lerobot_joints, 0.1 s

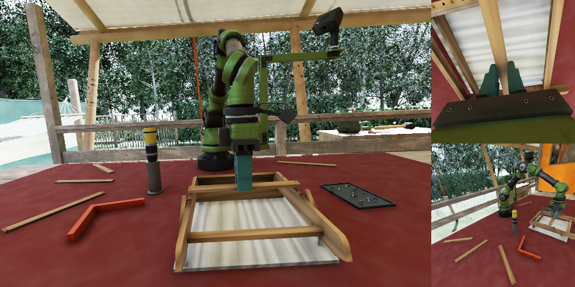R joints -20 35 -16 88 -8 68 69, 469 75 97, 0 0 -100, 100 6 0, 21. Camera 864 39 243, -99 -4 -16, -4 100 -5
{"j1.pos": -20.3, "j2.pos": 35.2, "j3.pos": -16.0, "j4.pos": 87.9, "j5.pos": -7.8, "j6.pos": 68.4, "j7.pos": 68.8, "grip.pos": 22}

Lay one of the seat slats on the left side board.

{"j1.pos": -20.2, "j2.pos": 35.7, "j3.pos": -16.0, "j4.pos": 88.6, "j5.pos": -7.1, "j6.pos": 67.1, "j7.pos": 69.4, "grip.pos": 0}
